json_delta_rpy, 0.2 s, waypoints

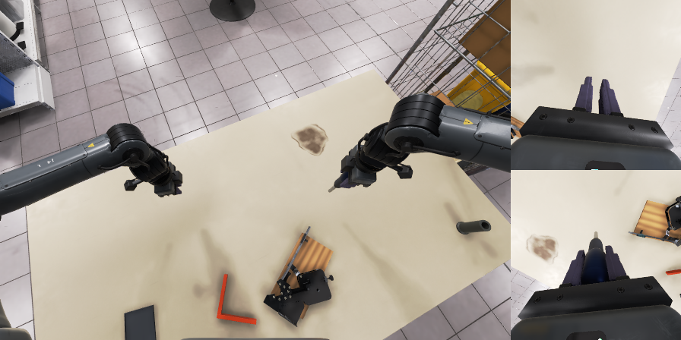R 422 -271 254, 1 0 -100, -99 17 -1, 35. L 420 271 148, -1 0 -100, 99 17 0, 17. Base. Head 0 69. Camera 217 0 848, 36 0 -93, 0 -100 0

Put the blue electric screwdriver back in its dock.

{"right": {"position": {"x": -1.6, "y": 0.8, "z": 0.3}, "grip": 0.00}, "left": {"position": {"x": -1.3, "y": 0.7, "z": -0.2}}, "base": {"forward": 14.5, "left": -8.7, "turn_left": -0.6}, "head": {"pan": 0.1, "tilt": 0.0}}
